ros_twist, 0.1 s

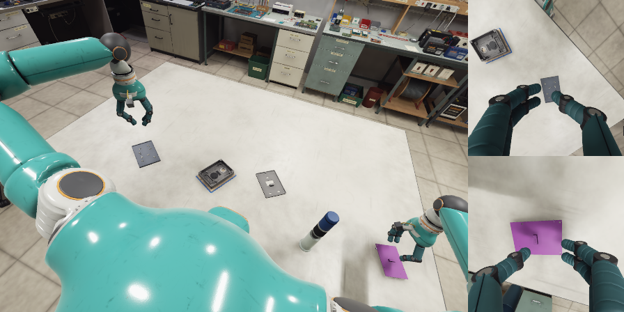R 435 -549 825, -12 -3 -99, 96 26 -12, 48, tips 0 -33 145, 12 32 147, -12 32 146. L 380 420 1052, 0 0 -100, -64 77 0, 16, tips 0 17 145, 12 -16 147, -12 -16 147. Base. Camera -32 -62 1530, 64 20 -74, 38 -92 8

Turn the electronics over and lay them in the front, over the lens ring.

right_twist: {linear: {x: 0.000, y: 0.007, z: -0.030}, angular: {x: 0.00, y: 0.00, z: 0.04}}
right_gripper: {position: 0.048}
right_thumb: {thumb_x: 0.000, thumb_y: 0.000, thumb_z: 0.000}
right_index: {index_x: 0.000, index_y: 0.000, index_z: 0.000}
right_middle: {middle_x: 0.000, middle_y: 0.000, middle_z: 0.000}
left_twist: {linear: {x: 0.000, y: 0.000, z: 0.000}, angular: {x: 0.00, y: 0.00, z: 0.00}}
left_gripper: {position: 0.016}
left_thumb: {thumb_x: 0.000, thumb_y: 0.000, thumb_z: 0.000}
left_index: {index_x: 0.000, index_y: 0.000, index_z: 0.000}
left_middle: {middle_x: 0.000, middle_y: 0.000, middle_z: 0.000}
cmd_vel: {linear: {x: 0.000, y: 0.000}, angular: {z: 0.00}}
